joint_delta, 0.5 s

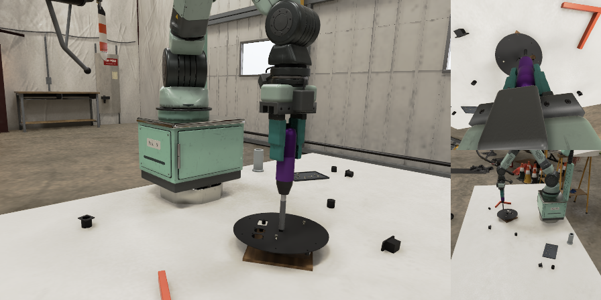R joints 24 32 20 114 -17 37 14, 434 -97 975, 0 -1 -100, -14 -99 1, 34. Camera 806 -572 1091, -74 65 -19, 66 75 2

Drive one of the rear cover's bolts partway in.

R496499495525495476507490
